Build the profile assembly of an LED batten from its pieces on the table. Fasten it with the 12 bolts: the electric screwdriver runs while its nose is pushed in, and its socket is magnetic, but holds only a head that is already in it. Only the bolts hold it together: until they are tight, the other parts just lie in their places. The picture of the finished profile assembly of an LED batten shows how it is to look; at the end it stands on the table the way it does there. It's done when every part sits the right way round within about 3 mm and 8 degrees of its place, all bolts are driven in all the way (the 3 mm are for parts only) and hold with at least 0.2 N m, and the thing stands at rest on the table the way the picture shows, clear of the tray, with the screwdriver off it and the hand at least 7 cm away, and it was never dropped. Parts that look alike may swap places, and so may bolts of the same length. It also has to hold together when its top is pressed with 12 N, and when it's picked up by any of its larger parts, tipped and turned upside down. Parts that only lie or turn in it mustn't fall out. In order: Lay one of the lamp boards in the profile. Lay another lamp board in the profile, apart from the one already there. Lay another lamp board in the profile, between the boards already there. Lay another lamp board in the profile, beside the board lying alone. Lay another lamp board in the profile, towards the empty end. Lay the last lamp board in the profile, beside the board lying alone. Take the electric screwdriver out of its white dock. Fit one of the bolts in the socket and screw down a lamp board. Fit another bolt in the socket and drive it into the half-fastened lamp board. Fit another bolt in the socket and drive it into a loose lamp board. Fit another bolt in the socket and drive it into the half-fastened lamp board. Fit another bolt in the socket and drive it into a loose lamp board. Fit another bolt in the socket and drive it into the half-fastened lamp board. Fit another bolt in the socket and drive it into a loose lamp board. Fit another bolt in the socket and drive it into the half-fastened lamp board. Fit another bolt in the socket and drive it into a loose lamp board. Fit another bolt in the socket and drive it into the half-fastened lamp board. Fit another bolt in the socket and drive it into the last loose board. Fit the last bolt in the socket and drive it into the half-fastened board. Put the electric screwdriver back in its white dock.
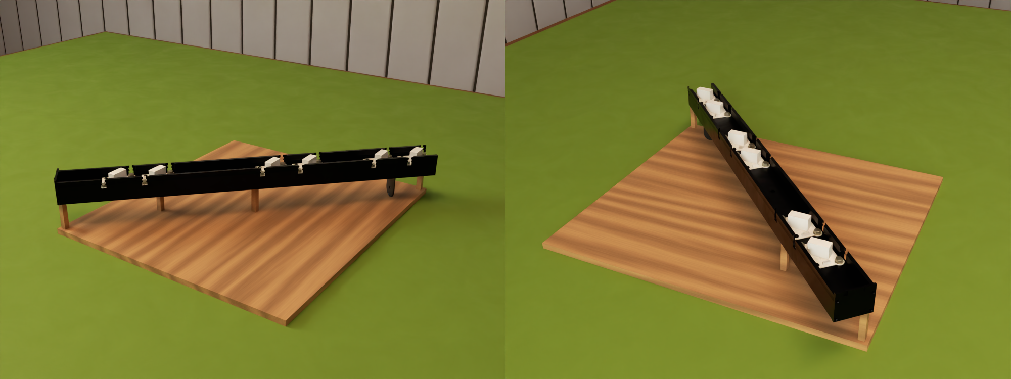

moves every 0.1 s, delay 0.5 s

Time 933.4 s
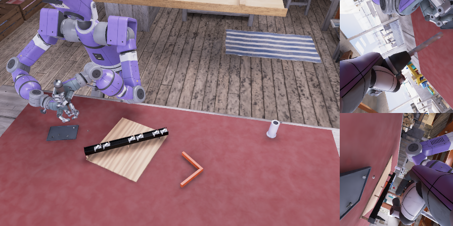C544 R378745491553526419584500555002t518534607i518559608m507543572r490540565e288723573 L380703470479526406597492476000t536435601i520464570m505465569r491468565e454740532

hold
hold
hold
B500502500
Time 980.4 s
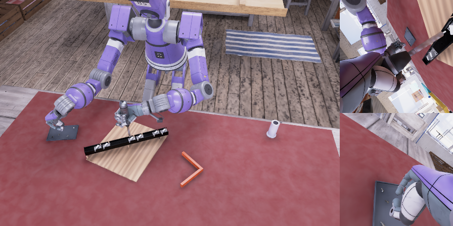C544 R359758486502600500409502542002t517534606i518560608m507543575r490541566e410722544 L443719456436517425574489434000t537435602i520464570m506465569r491468565e543727522

hold
hold
hold
hold
Lm501492489
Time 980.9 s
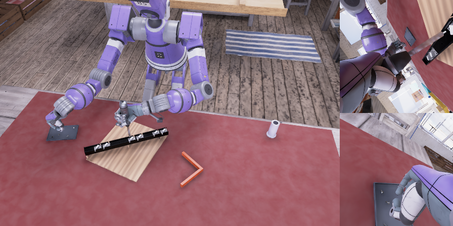C544 R359758486501600498413501548002t517534606i518560608m507543575r490541566e410721544 L443719456436517425574489434000t536435602i520464570m505465569r491468565e543727522

hold
Lr498489487
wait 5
Lr499489488
hold
Lm500492489
hold
hold
L499499499r500489487
L499500498499500499500
L498500498498500499500
L498499498498500499500
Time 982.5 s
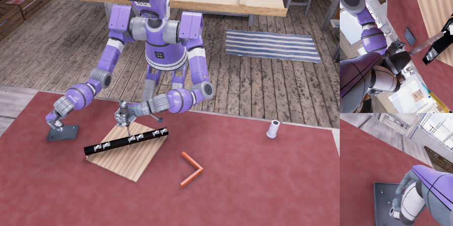C544 R359758486501600498413501548002t517534606i518560608m507543575r490541566e410721544 L443719456436517425574489434000t536435602i520464570m506465569r491468565e543727522

L498499497498500499500m499491489
L498500497498500498500
L498501498498500498500
L499502501498500499500
L499504502r499489488
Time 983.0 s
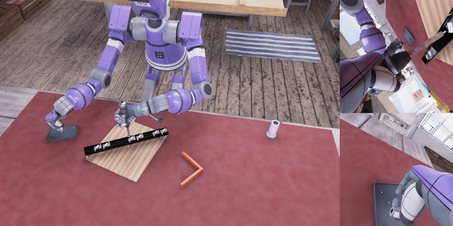C544 R359758486501600498413501548002t517534606i518560608m507543575r490541566e410721544 L442719455436516425574487434000t536435602i520464570m506465569r491468565e542727522

L500504501500500499500t498495497
L500504500m500491490
L500503500
L500502501
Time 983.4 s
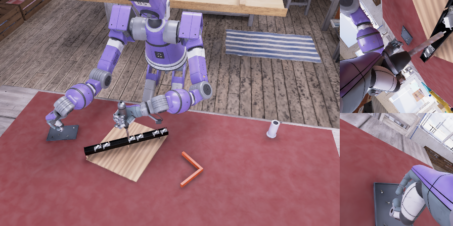C544 R359758486501600498413501548002t517534606i518560608m507543575r490541566e410721544 L441719454436513424574483435000t536435602i520464570m505465569r491468565e541726521

L501501501
L501502500m501492489
L501502498502500500500
L501502497503500501500
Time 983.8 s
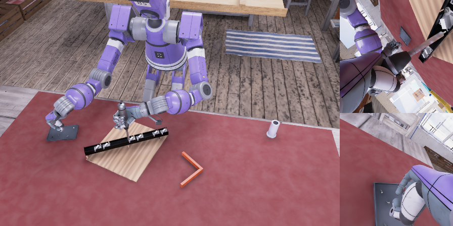C544 R359758486501600498413501548002t517534606i518560608m507543575r490541566e410721544 L441721454436513424574482435000t536435602i520464570m505465569r491468565e541727522

L502501496504500501500
L502501495505500501500
L502500496504500501500
L501501496503500500500
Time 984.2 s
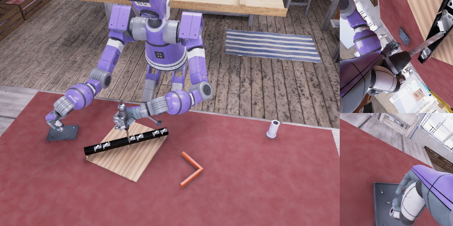C544 R359758486501600498413501548002t517534606i518560608m507543575r490541566e410721544 L441722454436512424574482435000t536435602i520464570m505465569r491468565e541728522

L500502497503500500500
L500502499m500492489
L501502500
L500499500
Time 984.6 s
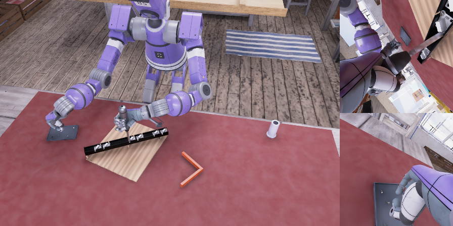C544 R359758486501600498413501548002t517534606i518560608m507543575r490541566e410721544 L442723453436515425574486434000t536435602i520464570m506465569r491468565e540728522

hold
Li501493485r498489487
hold
hold
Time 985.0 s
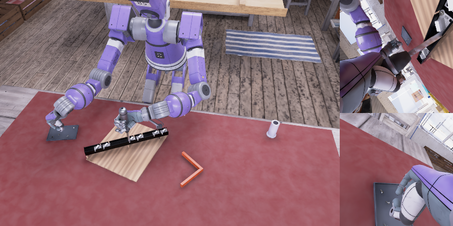C544 R359758486501600498413501548002t517534606i518560608m507543575r490541566e410721544 L442724451436517425574489434000t536435602i520464570m506465569r491468565e539728522

hold
hold
Lm499491489r499489488
hold
hold
